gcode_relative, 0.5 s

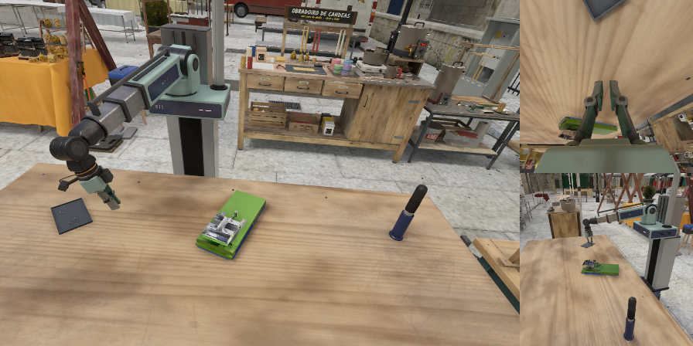R 619 -91 63, -9 28 -96, -96 -27 1, 11. Base. Camera 1279 359 686, -82 4 -57, -1 100 8

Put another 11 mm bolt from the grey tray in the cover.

G91 G1 X-1.6 Y-114.4 Z-14.0 A21.9 B4.7 C-12.3 S11.3
